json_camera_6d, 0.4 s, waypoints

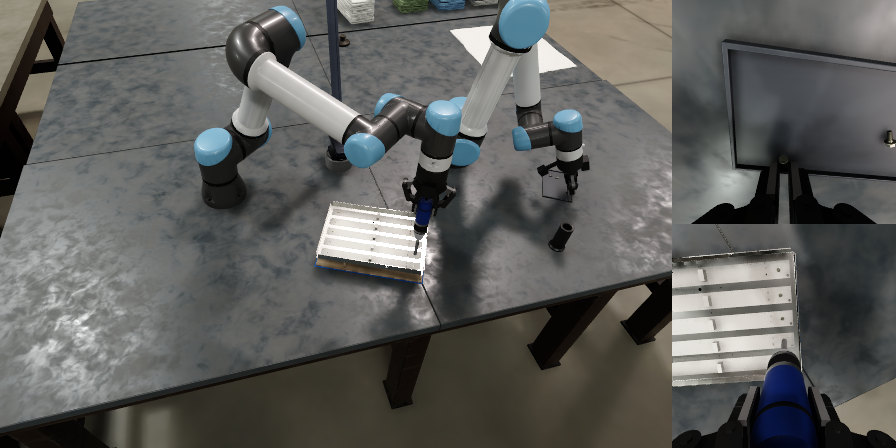R 231 -43 1171, -1 68 73, 96 21 -18, 38. L 794 -122 1517, 37 67 65, 17 -73 66, 7. Camera 1076, 0 -67 -74
{"right": {"position": [0.231, -0.043, 1.171], "rotation": [0.277, -0.701, 0.657, 0.961, 0.206, -0.185], "gripper": 0.038}, "left": {"position": [0.794, -0.122, 1.517], "rotation": [-0.913, 0.140, 0.383, 0.165, -0.732, 0.661], "gripper": 0.007}}

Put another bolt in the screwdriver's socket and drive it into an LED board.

{"right": {"position": [0.231, -0.041, 1.169], "rotation": [0.277, -0.707, 0.651, 0.961, 0.209, -0.182], "gripper": 0.000}, "left": {"position": [0.793, -0.121, 1.518], "rotation": [-0.914, 0.138, 0.381, 0.165, -0.732, 0.661], "gripper": 0.009}}
